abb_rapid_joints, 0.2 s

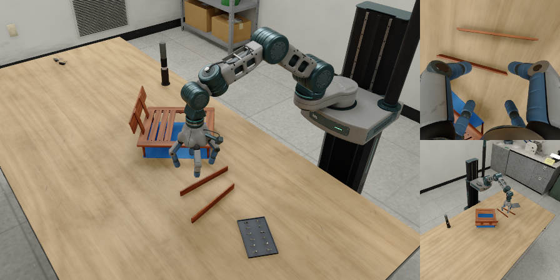R joints 11 0 47 71 0 60 20, 708 -128 889, 4 -1 -100, 86 -51 3, 98, tips 0 -59 157, 58 0 158, 0 58 157, -58 0 158. Torso joints 589. Base. Camera 1326 658 1746, -52 -60 -61, -75 66 0
MoveAbsJ [10.8,0.5,46.8,71.4,0.0,59.5,19.6], vmax, fine, tool0;
g_MoveTo 97.5;
Set_thumb [0.0,-58.5,157.4];
Set_index [58.4,0.0,157.6];
Set_middle [0.0,58.0,157.4];
Set_ring [-57.9,0.0,157.6];
Set_torso [589.2];
Set_base [0.0,0.0,0.0];

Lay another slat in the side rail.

MoveAbsJ [7.7,0.2,47.9,69.2,0.1,61.9,27.0], vmax, fine, tool0;
g_MoveTo 98.6;
Set_thumb [0.0,-58.8,157.5];
Set_middle [0.0,59.0,157.4];
Set_ring [-58.1,0.0,157.6];
Set_base [0.1,0.0,0.0];
